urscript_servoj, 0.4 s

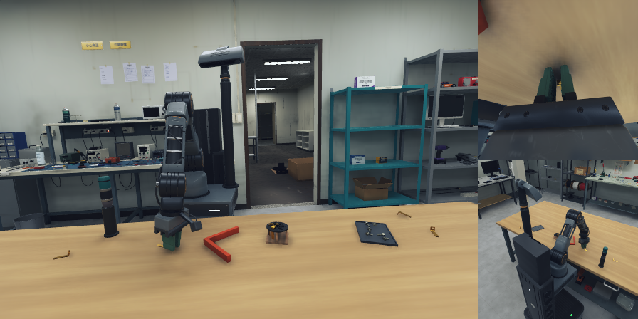R joints -9 34 108 -10 42 127, 485 45 17, -5 -13 -99, 94 -34 0, 13. Torso joints 405. Base. Camera 1129 317 369, -99 -8 -15, -8 100 -4
servoj([-0.1594, 0.5933, 1.8911, -0.1824, 0.7315, 2.2112])
rq_move(221)
set_torso([0.405])
set_base([0.000, 0.000, 0.0000])

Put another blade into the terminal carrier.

rq_move(234)
set_base([0.000, 0.000, 0.0004])
